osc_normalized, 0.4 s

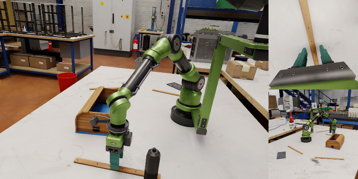R 276 427 39, -1 -1 -100, -1 -100 1, 44. Camera 163 890 493, 14 -92 -37, -98 -18 7

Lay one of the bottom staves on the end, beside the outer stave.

[0.007, 0.007, -0.129, 0.000, 0.000, 0.000, 0.37]
